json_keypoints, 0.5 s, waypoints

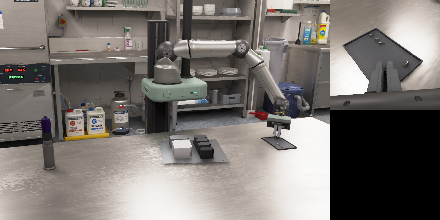R 489 404 17, 68 -57 -47, -64 -77 0, 6. Base. Camera 1755 -597 595, -91 31 -29, 32 95 2
{"arm": {"points": [408.0, 472.4, 73.5, 497.7, 414.2, 17.4, 481.0, 394.3, 17.4]}, "base": [0.0, 0.0, 0.000]}

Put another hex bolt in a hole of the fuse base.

{"arm": {"points": [445.8, 460.7, 128.0, 505.5, 381.5, 59.7, 488.4, 371.1, 59.7]}, "base": [0.0, -0.1, 0.000]}
